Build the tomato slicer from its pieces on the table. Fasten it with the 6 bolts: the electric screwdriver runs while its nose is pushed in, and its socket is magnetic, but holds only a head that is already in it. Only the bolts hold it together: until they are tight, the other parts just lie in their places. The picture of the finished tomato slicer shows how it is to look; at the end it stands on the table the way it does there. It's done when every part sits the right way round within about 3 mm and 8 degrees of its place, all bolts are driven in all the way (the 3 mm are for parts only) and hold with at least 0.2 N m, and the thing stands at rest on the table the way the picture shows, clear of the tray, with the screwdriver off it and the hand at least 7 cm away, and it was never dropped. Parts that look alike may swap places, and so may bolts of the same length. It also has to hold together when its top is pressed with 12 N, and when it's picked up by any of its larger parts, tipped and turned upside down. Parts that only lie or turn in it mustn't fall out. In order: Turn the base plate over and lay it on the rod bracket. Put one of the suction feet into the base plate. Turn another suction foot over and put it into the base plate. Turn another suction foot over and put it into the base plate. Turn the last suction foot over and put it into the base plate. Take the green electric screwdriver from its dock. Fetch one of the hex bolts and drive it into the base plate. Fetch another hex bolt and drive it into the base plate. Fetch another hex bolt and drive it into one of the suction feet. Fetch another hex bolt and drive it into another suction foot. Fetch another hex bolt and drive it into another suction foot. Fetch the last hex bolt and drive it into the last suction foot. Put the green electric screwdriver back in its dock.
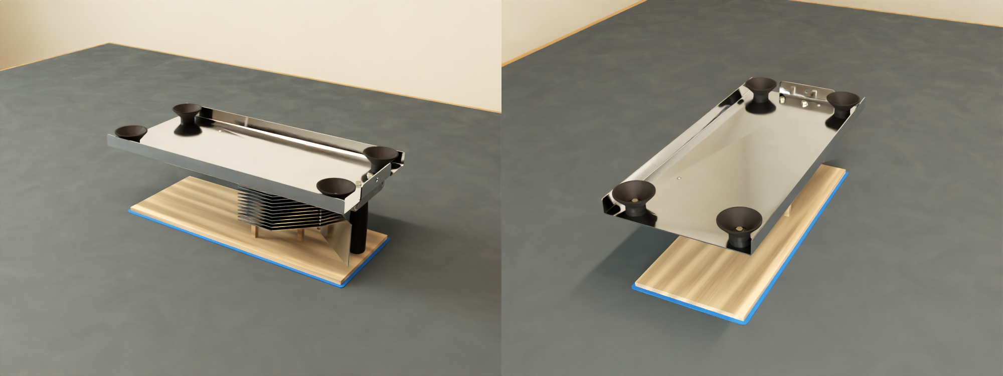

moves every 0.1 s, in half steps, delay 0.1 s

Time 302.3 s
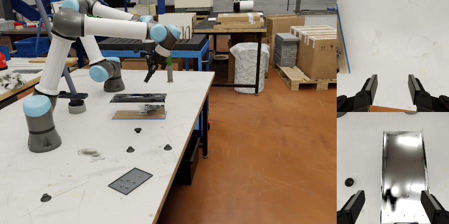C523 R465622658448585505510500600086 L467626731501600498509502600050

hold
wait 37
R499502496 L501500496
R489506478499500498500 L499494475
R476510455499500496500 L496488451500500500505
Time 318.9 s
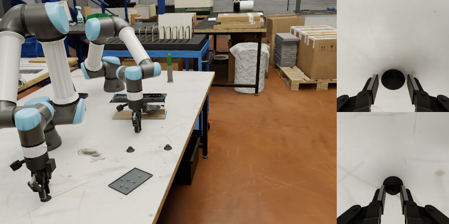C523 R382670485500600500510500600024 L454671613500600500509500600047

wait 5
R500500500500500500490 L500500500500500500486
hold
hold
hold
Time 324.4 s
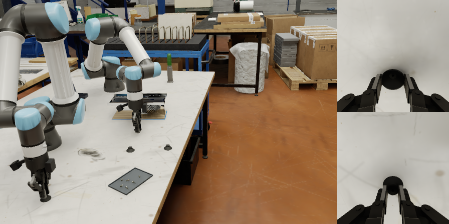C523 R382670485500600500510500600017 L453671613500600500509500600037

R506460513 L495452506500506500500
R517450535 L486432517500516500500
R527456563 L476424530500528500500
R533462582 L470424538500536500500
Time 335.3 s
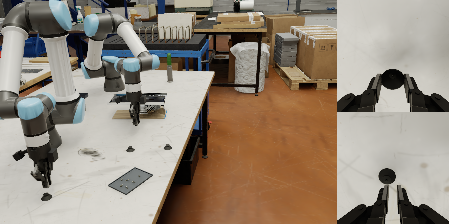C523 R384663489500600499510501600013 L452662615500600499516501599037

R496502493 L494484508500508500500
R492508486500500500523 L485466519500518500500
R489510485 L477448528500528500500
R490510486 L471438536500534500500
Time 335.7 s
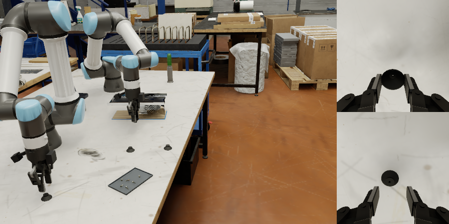C523 R382665487500600500510500600044 L449656619500600499528501596037

R495506489 L468436539500536500500
R499502496 L468444539502538499500
L467454537502538501500
L467460537502538501500
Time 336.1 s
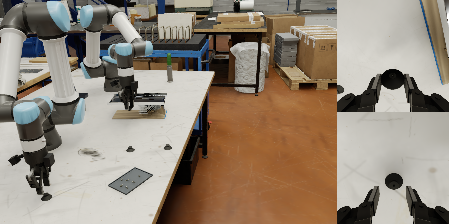C523 R382665486500600500510500600044 L443645626501600499551501586037

L467466537502538499500
L467468537502540499500
L467472537502538499500
L465476538500538500500
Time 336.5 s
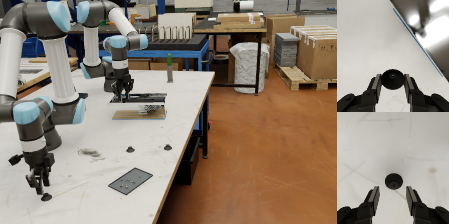C523 R382665486500600499510501600044 L435637635501600499576500565037

L465480538500538500500
L466484540502538501500
L467488542502538501500
L467492542500538500500
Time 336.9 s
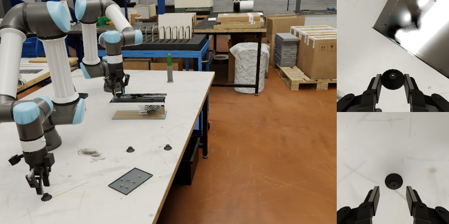C523 R382665486500600499510501600044 L427633644500600499592500540037

L468496539500538500500
L467504537502538499500
L466512540502538499500
L464520540500538500500
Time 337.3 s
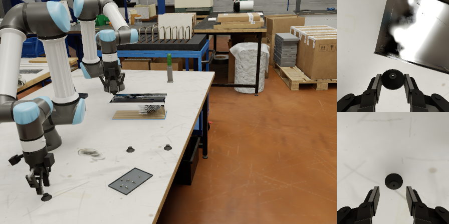C523 R382665486500600499510501600044 L420634653501600499599499512037

L471528534501532502500
L477536528502526501500
L487538519500518500500
L492538509
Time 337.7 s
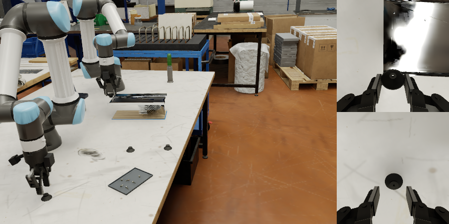C523 R382665486500600499510501600044 L415641659500600499600500492037

L497526503500502500500
hold
hold
hold
hold
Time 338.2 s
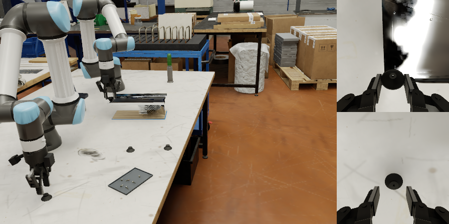C523 R382665486500600499510501600044 L415644659500600499600500491037

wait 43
R500502500500500500480 L500502500
R500510500 L502510501
R500520500 L505518503
R500524500 L503522503
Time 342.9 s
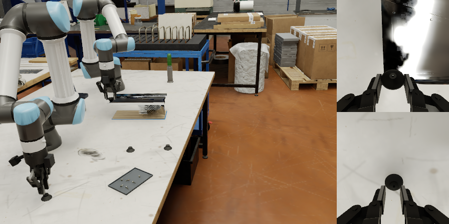C523 R382668486500600500510500600024 L415646659500600499600500491037

R500520500 L501522502
R500514500 L501516502
R500508500 L502508499
hold
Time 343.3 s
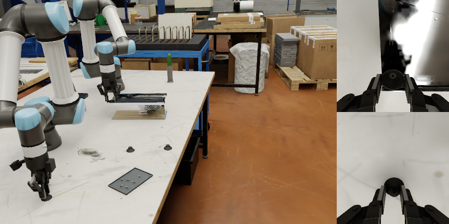C523 R382671486500600499510501600024 L415649660500600499600500491037

L500506500
hold
hold
hold
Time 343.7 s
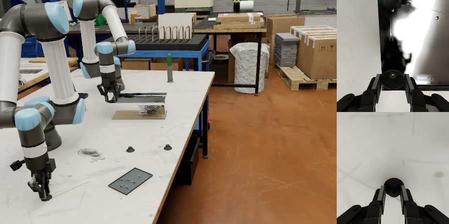C523 R382671486500600499510501600024 L415650659500600499600500491037

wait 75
L500502500
L500500500
hold
L500500500
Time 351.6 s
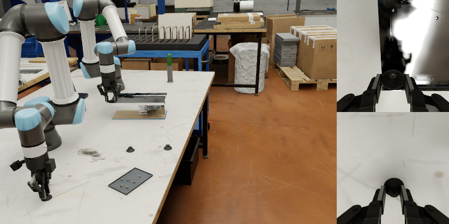C523 R382671486500600499510501600024 L415649659500600499600500491037

L498500501
hold
L500500500
L500498500
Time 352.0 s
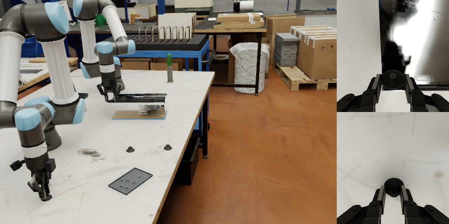C523 R382671486500600499510501600024 L415649659500600499600500491037

hold
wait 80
R502498499
hold
hold
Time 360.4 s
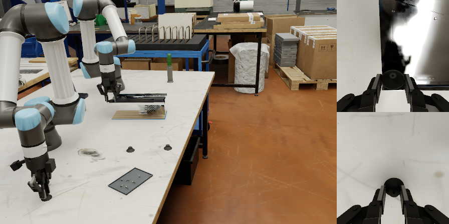C523 R382671486500600499510501600024 L415649659500600499600500491037

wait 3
R500500500500500500489 L500500500498500501500
L502498499494500502500
L502498499490500501500
L502498499488500502500
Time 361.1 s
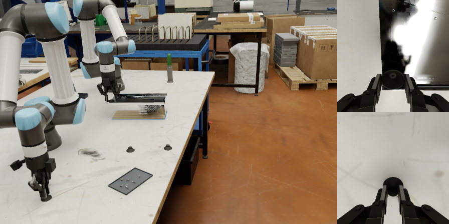C523 R382671486500600499510501600017 L415649659500600497600500491037

L501500502490500503500
R500500500500500500495 L500500500
L500502500
L500504500
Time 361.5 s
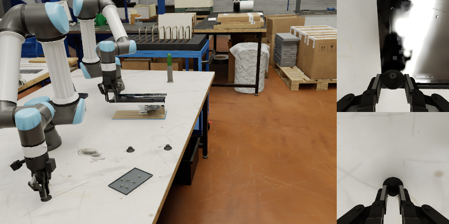C523 R382671486500600499510501600018 L415649659498600491600501491037

hold
hold
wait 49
L500500500500500500515
L500500500500500500509
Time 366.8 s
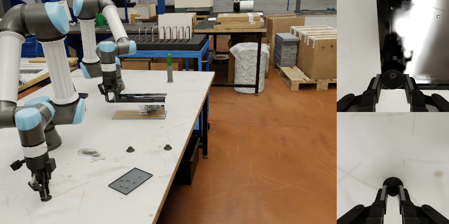C523 R382671486500600499510501600018 L415649659498600491600501491037

hold
hold
hold
hold
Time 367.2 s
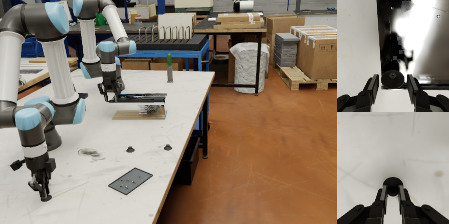C523 R382671486500600499510501600018 L415649659498600491600501491046

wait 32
R502496501 L500496500
R508474506504500499500 L500484500498500501500
R519454515508500498500 L499470498496500501500
R546454534518500497500 L501466496492500500500
R571464554527500494500 L505468494488500502504
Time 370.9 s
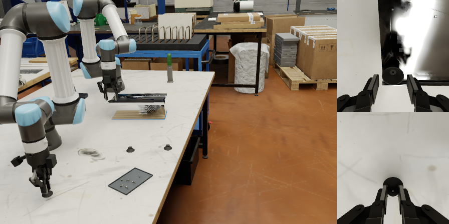C523 R385664489501600503510497599018 L415645659498599489600501491046

R581474565533500492500 L508474493485500505500
R584478569534500490500 L510478493481502506497
R583478573536500489500 L512482492479502506500
R582476576537500491500 L512484492479500506500
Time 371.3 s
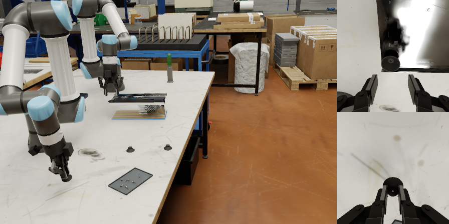C523 R402659502506597525509474596018 L417639658495597477599503490048

R578476583537500491500 L510484491476498505500
R571478589536500489500 L508488491476500505500
R564478593536500489500 L510486493476500505500
R558478593539500490500 L512484492479500506505
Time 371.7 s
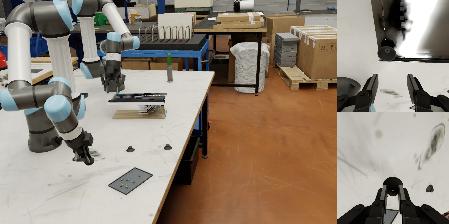C523 R418654521512587549506451587018 L419636656491592461599505489048

R552478595539502490500 L510484491479500506500
R548478594539502490500 L510486491476500505500
R542478598538500488500 L510486491476500505500
R535478602538500488500 L510486491477500507500
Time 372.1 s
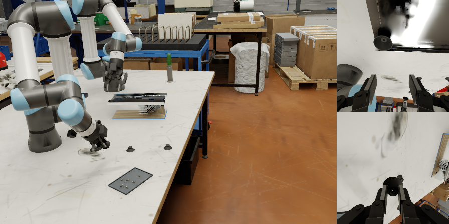C523 R429649541517570570502429570018 L422632654488583446599507488053

R531478601539502490500 L510486491477500507500
R527478603539502490500 L510488493479500506500
R517476605539500490500 L512486492478500504503
R509476604539500490500 L510486493476500505503
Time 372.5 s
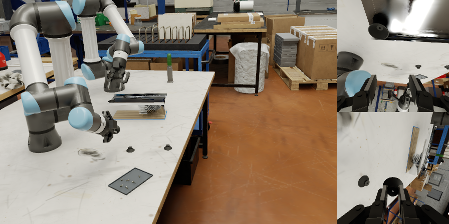C523 R435644564521547586497413549018 L424629652484573433599510487053

R504478603541500490500 L510486493477500507497
R499478605541500490500 L510488493477502507497
R492476603541500490500 L510486493476502505500
R485476601539502490500 L510486491477500507500
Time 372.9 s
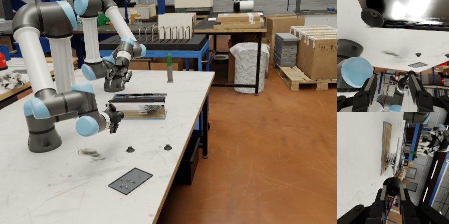C523 R436639587523520595490403522018 L426626651481560422598511485053

R477476597539502490500 L510486491477500507500
R470474595539500490500 L512488490479500506500
R463474593539500490500 L509490487479500506500
R461476591539500490500 L505494484481500506504
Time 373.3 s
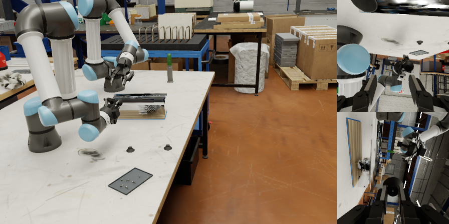C523 R430633608524491597483402495018 L428623649479546414598513483053

R465478586535498491500 L505498482485500505500
R475482577527498494500 L504500480487500504500
R487486560516500497500 L499504477490500503497
R500488540508500498500 L496506474494500502500
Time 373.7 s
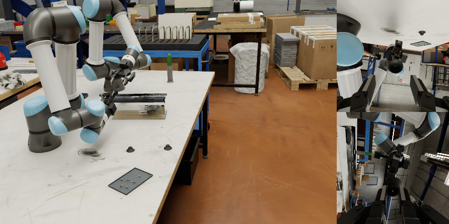C523 R424629624523469592478406474018 L429622645478537410597514482057

R503494522 L496508472496500501500
L494508475
L493508477
L494508481
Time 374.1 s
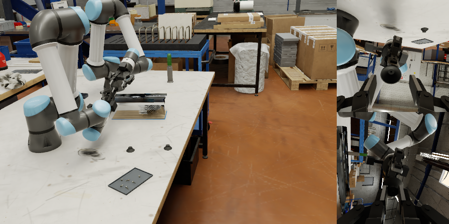C523 R424627630522466591477407471018 L428624639478534409597514481054

L497504489
hold
L500500500
hold
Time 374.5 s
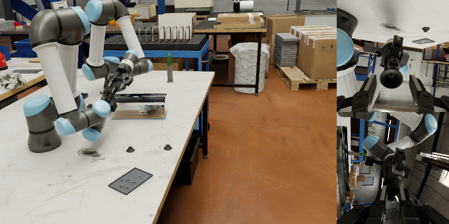C523 R424627630522466591477407471018 L427624637478534409597514481054

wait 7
L500500500500500500497
L498500499
L495502497500500500493
L495502497
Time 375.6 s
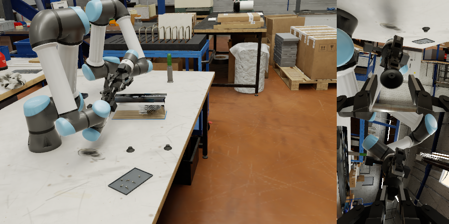C523 R424627630522466591477407471018 L427625637478534409597514481047

hold
hold
L500500500500500500486
hold
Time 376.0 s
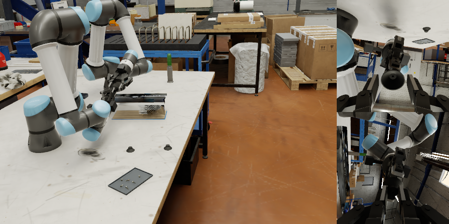C523 R424627630522466591477407471018 L426625637478534409597514482037

hold
hold
L499500498500500500495
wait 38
R500498500500500500515
R500498500500500500510
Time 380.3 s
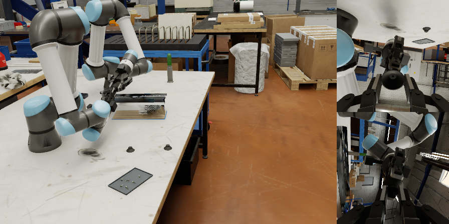C523 R424627630522466591477407471018 L426625637478534409597514482037

R500500500
hold
hold
hold
R498504488 L505498511502500499500
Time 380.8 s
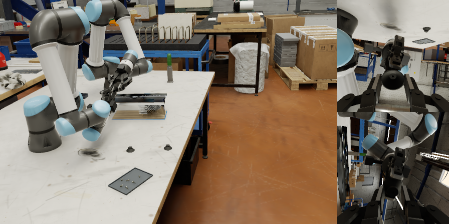C523 R424627630522466591477407471028 L426625636478534409597514482037

R493514464497498497500 L518492530506500498500
R496522451491492490500 L532494536513500496500
R502522458486484481500 L547502523525500494500
R508518466482480476505 L555512515535500491500
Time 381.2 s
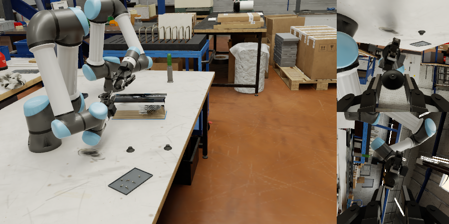C523 R424631621515469594471408475028 L433624642479543412598513483037

R512514471480478475500 L555514515539500490500
R511514474480478475500 L555514515538498488500
R511514474480480475500 L554512513536498489500
R511516474479480473500 L556514512537500491500
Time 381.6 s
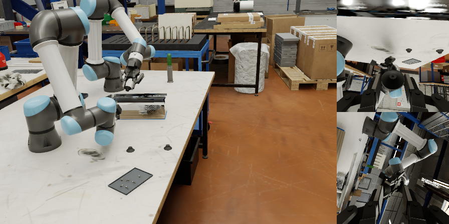C523 R426634615495483598457411483033 L445628645482566427598511485037

R511516474479480473500 L554512513539500490500
R511514474480480475500 L554512513538498488500
R511514474480480477500 L556512512536498489500
R510516472480478475500 L558514512536500489500
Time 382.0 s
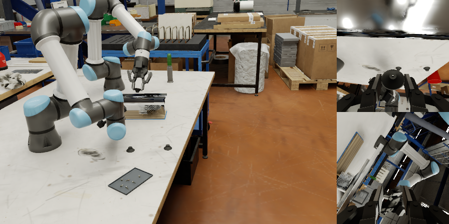C523 R428637610480499598444418488033 L455630647487582445599508488037

R511516474480478475500 L558514512536500489500
R513514473480480475504 L556516512536500489500
R511516474479480473500 L556516512535498491500
R510516472479478473500 L557514510535498491500
